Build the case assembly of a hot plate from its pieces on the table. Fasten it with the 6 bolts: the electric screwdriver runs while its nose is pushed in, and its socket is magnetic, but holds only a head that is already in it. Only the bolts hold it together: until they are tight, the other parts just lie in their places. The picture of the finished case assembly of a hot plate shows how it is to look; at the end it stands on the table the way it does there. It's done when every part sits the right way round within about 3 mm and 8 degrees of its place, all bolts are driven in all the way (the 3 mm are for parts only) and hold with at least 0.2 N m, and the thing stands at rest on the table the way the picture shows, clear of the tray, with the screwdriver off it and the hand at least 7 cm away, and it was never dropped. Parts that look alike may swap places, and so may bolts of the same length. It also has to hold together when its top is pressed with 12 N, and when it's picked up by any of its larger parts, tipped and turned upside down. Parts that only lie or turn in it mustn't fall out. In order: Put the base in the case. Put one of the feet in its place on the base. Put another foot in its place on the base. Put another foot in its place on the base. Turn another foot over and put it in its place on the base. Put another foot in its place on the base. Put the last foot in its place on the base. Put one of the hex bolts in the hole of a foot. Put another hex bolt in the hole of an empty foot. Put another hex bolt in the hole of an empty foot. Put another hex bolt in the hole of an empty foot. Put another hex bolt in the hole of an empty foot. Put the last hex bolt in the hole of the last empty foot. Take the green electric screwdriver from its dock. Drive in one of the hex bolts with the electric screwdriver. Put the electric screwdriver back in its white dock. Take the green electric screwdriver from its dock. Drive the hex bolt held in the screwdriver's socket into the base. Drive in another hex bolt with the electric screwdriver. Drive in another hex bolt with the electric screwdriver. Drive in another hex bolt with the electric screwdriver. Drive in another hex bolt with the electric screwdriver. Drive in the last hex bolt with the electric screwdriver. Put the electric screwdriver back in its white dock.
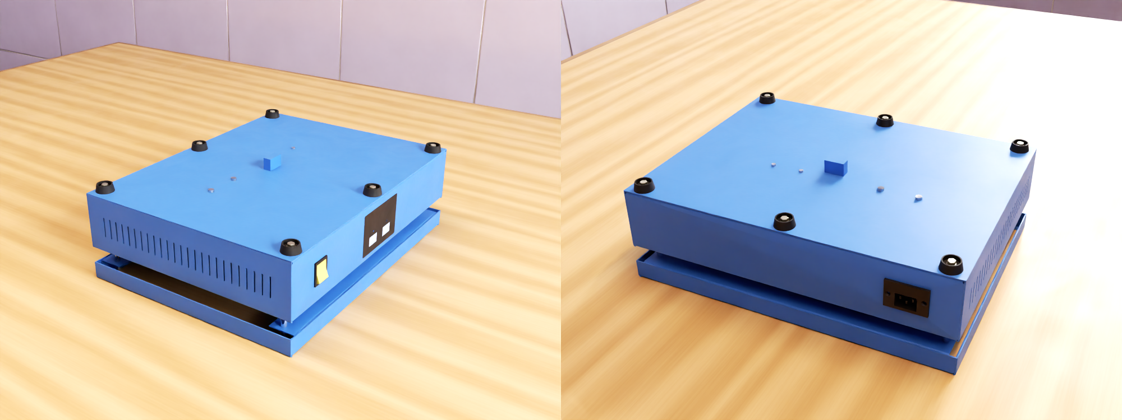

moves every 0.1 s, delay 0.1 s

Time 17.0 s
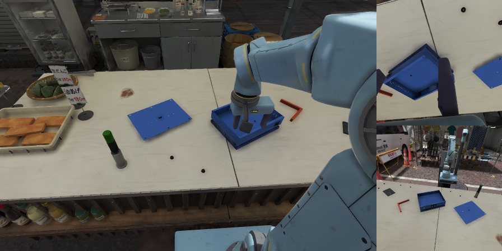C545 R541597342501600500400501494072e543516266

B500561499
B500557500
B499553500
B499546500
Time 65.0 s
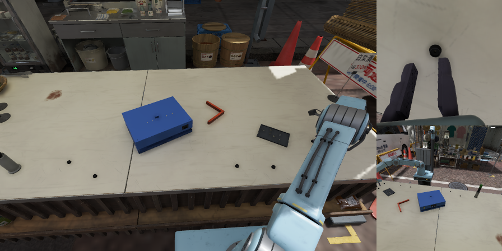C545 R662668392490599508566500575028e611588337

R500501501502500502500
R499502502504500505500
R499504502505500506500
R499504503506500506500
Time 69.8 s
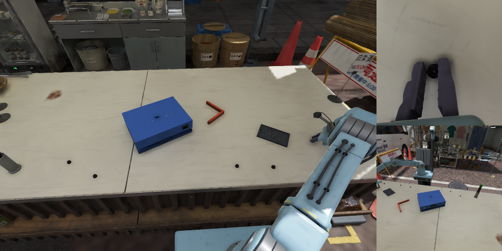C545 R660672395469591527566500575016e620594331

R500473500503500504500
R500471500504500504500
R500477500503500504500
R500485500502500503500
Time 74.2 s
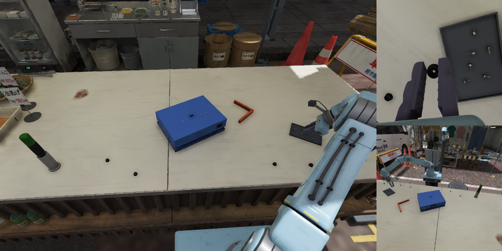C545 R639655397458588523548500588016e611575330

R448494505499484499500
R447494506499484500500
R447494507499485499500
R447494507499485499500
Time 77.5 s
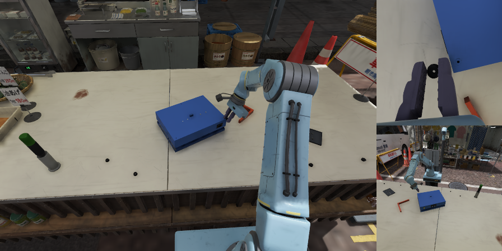C545 R549649406462591483460501592016e566562345

R494504511
R495504511
R496504509
R497504507
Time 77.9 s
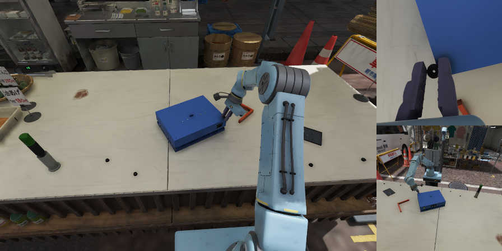C545 R547651410462591483460501592016e565566348

R497502504
R498501503
hold
hold
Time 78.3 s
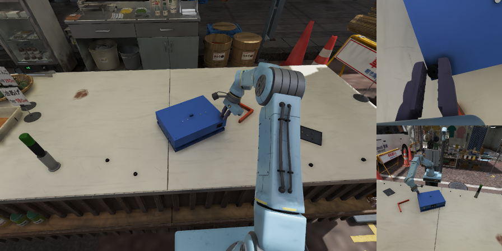C545 R546652412462591483460501592016e564567349

hold
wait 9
R500502500
R500504500
R500504500
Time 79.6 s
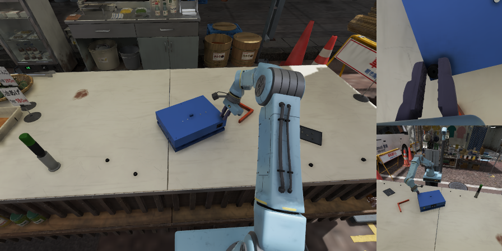C545 R546652412462591483460501592016e564568349

R500500500
hold
hold
hold
hold
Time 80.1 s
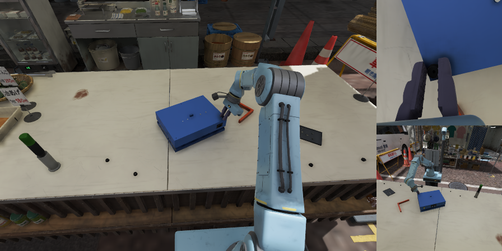C545 R546652412462591483460501592016e564567349

hold
hold
R500500500500500500514
R500500500500500500508
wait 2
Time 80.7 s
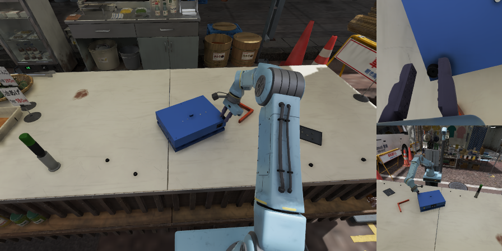C545 R546652412462591483460501592024e564567349

hold
R500500501
R499499502
R499499502
hold
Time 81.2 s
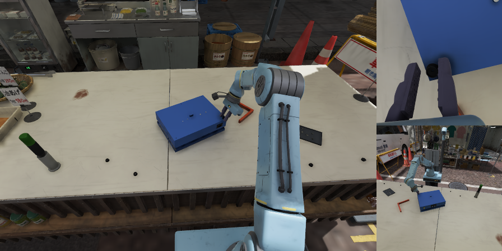C545 R546652413462591483460501592024e564568349

hold
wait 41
R500499500500500500504
R499497500
R498495500
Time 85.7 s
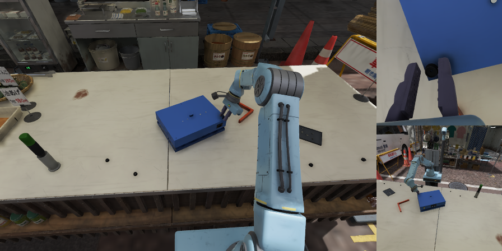C545 R546651413462591483460501592024e564568349

R491491498500499499500
R483487495501498499500
R470486491501497498500
R460488487501496498500
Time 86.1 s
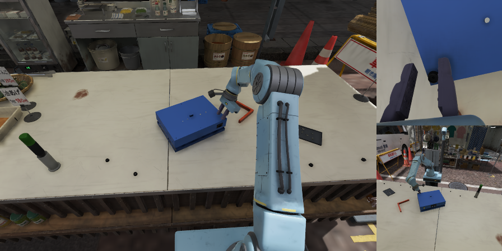C545 R538647411464592483458501591028e559563347

R453492484501496498500
R451494481501496497500
R451497480501495497500
R450499481502495497500
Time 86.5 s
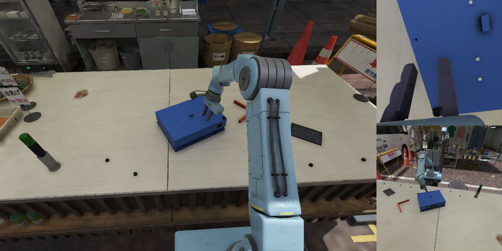C545 R517644403469593482452501588028e547556343

R451501483502495497500
R449499483501495497500
R450499484501496498500
R450500484502496498500
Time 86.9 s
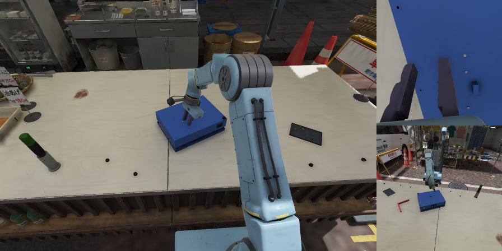C545 R495644396474595482446501584028e534553339

R449500483502495497500
R449500483502495497500
R450502483502495498500e472504494
R451503483502495498500
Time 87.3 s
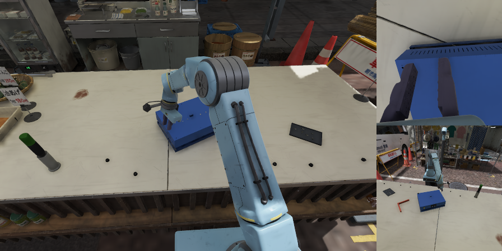C545 R473644389479596484440500580028e520554336

R452506482502496498500
R451510482502496497500
R452514483502496497500
R451516483502496498500
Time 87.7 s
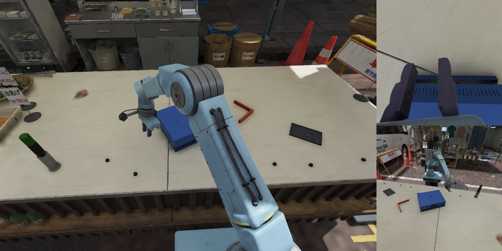C545 R452648381484598485435501576028e506559333

R452516484502495498500
R452516483502495498500
R452516483502496498500
R452516484503496498500
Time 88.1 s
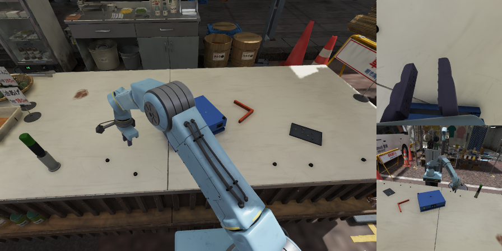C545 R431655374488598487430501571028e490569330

R453517484503496498500
R457517485502496499500
R467518489501497499500
R479520493501498499500
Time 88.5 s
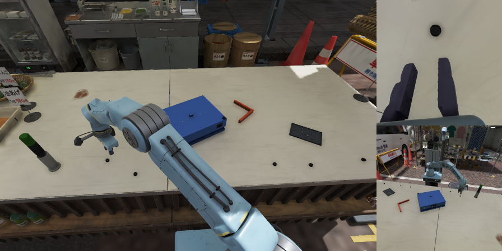C545 R413663368492599490426501567028e477583326

R489517496
R496512499
R499507501
hold
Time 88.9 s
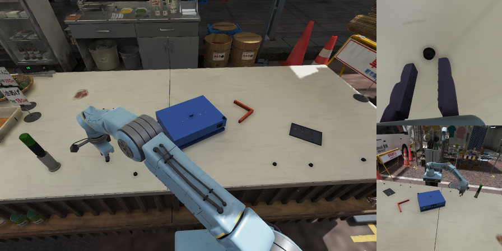C545 R410669367492599490425501567028e475589325

hold
hold
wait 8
R500501499499500502496
R499503498496500504500
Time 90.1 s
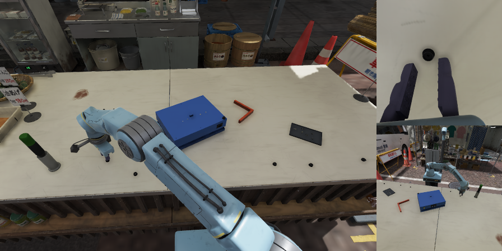C545 R410669367492599490425500566028e475589326

R500504499493500506500
R500506498492500506500
R500504498493500507500
R499504497493500507500
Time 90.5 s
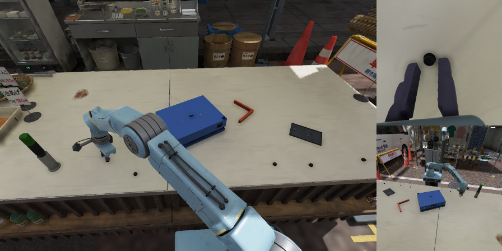C545 R409671366483597481425501567024e478590330

R500503498492500507500
R500504497493500507500
R501504498495500505500
R501504498
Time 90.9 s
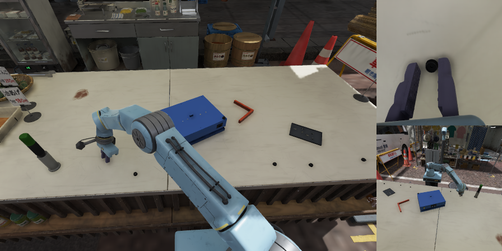C545 R409672365473592471425500567024e482592335

R500505499
R499505499
R499505500
R500504500
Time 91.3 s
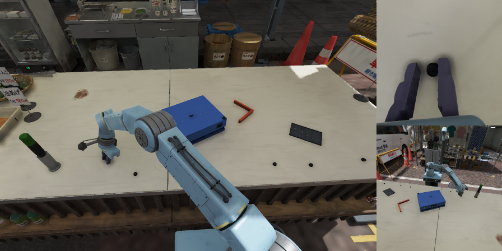C545 R409674365473591470425500566024e482593335

R500500500
hold
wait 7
R500500500500500500488
R501499499
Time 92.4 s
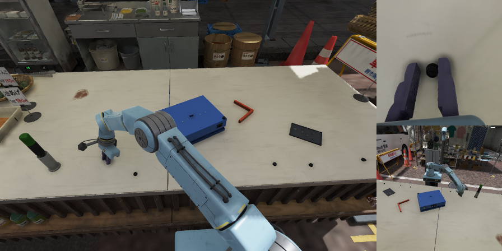C545 R409674365473591470425500566024e482593335

hold
hold
hold
R500500500500500500495
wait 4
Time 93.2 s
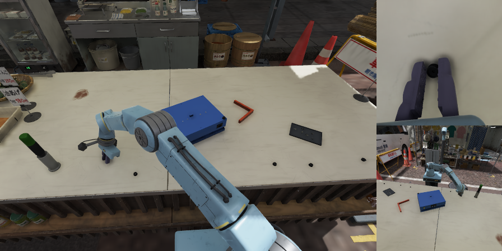C545 R410674364473591470425500566016e482592335

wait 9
R500497500
R500494500501500500500
R501487500504500496500
R501480500509500492500
R500474500515500487500
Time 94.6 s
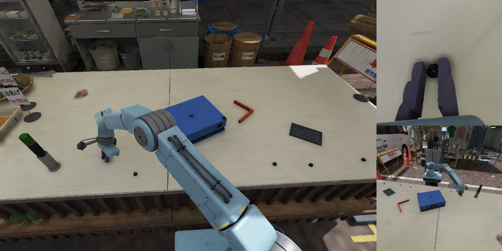C545 R410670364477594474425500566016e481587331

R500471501519500483500
R499475500517500485500
R499482500512500489500
R500492501507501493500
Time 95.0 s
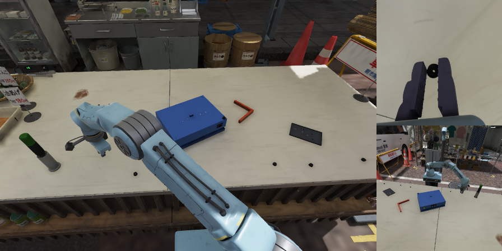C545 R410659365496600497425499566016e473581319

hold
R500500500
hold
hold
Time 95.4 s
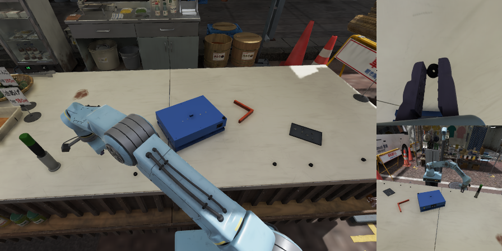C545 R410657365501600501426500567016e472581318

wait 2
B500497500
B500487500
B500473500
B500465500
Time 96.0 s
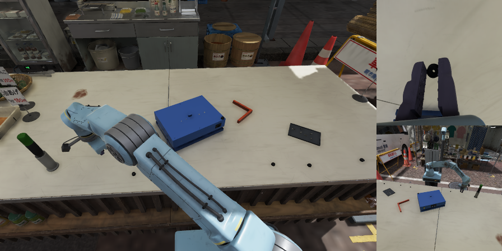C545 R410657365501600501426500567016e472581318

B500469500
B500484500
hold
hold
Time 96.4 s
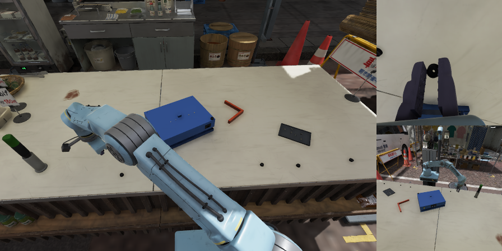C545 R410657365501600501426500567016e472581318

hold
hold
hold
hold
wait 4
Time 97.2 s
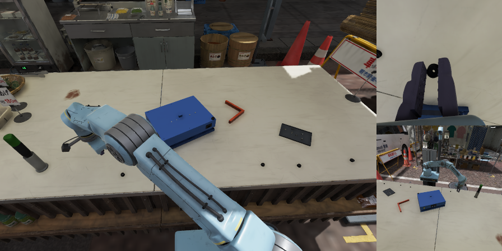C545 R410657365501600501426500567016e472581318

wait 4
R502500502500502500500
R506498508499506501500
R513496517497511503500
R521493528495519506500
R527491536495525507500
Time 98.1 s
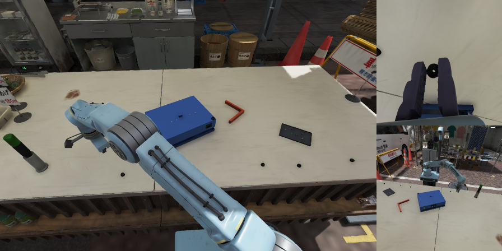C545 R414656370498600499435500576016e476579322

R530490541495528508500
R531491542495529509500
R532490544497530510500
R532490543498530510500
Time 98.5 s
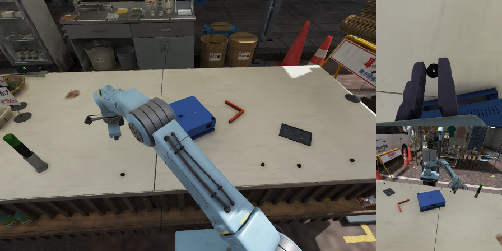C545 R427652387484599495472500596016e488576332

R533489542499530510500
R533489541500529510500
R533489541502529510500
R529494538503527509500
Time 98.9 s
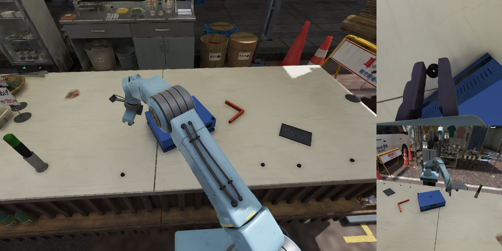C545 R441648406469595506517500599016e499571337

R521499531503521507500
R512504522502514505500
R504507513501508502500
R499505505
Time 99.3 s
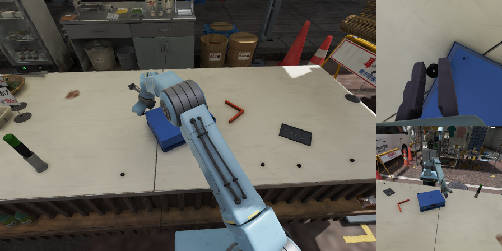C545 R449648418463591519544499590016e502572340

R497503500
hold
hold
hold
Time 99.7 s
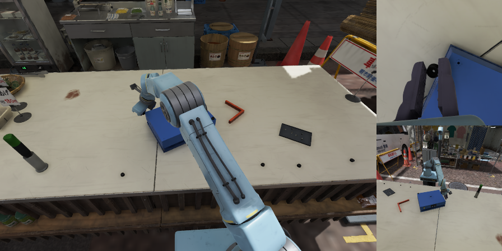C545 R448649418464591519545499589016e501573340

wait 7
R500500501
R501500502
R503501504
R505502507
R506504510
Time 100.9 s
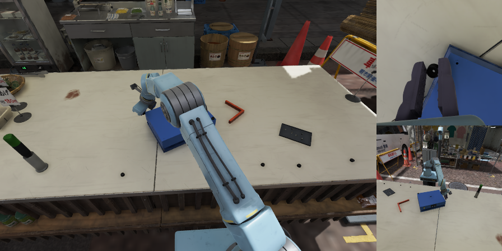C545 R449649419464591519545499589016e502575341

R506504511
R506504511
R505504508
R503503506
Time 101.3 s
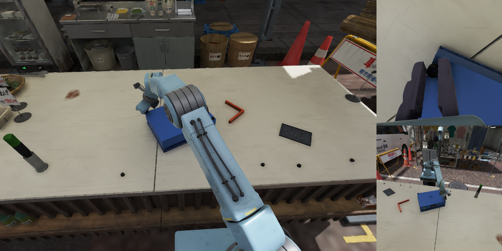C545 R452651424464591519545499589016e503579344

R501502503
R500501502
hold
hold
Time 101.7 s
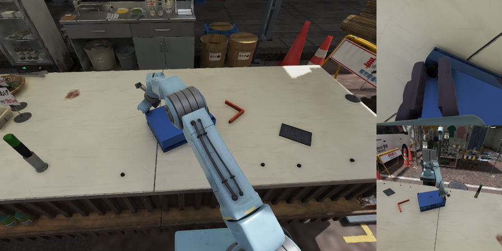C545 R452652425464591519545499589016e503580345

R501500500
hold
R500500500
hold
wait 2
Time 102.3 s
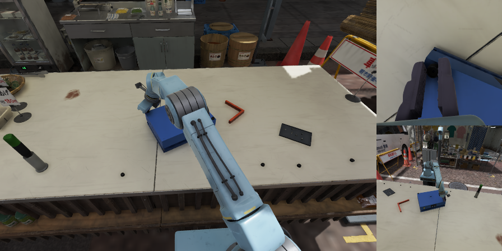C545 R452652425464591519545499589016e503580345

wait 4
R499500500
hold
hold
R500499499
hold
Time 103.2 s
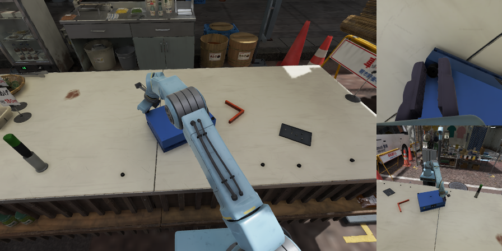C545 R452652425464591519545499589016e503580345

hold
hold
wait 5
R500502500
R500504500
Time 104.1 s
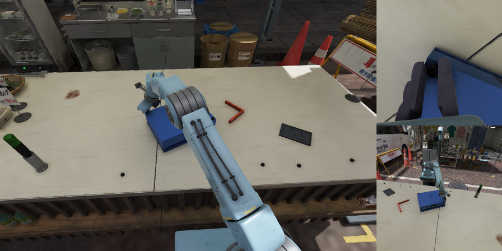C545 R452652425464591519545499589016e503580345

R500505500
R500504500e503505501
R500500500e500500500
hold
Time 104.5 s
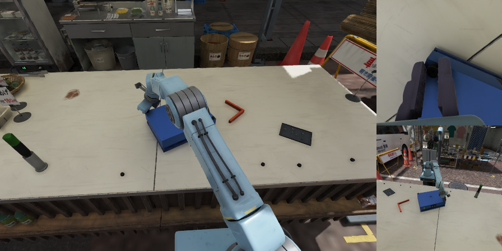C545 R452651425463591519545499589016e504579345

hold
hold
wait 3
R500500500500500500514
R500500500500500500508
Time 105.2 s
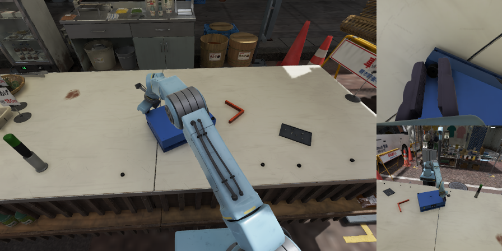C545 R452652425464591519545499589016e503580345

hold
hold
hold
R500500501
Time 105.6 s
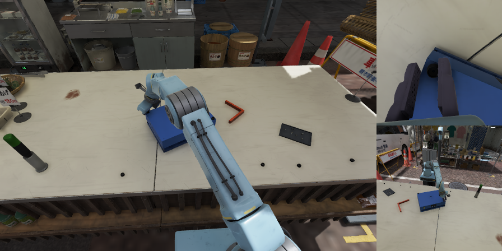C545 R452652425464591519545499589024e503580345

R501499502
R501499502
hold
hold
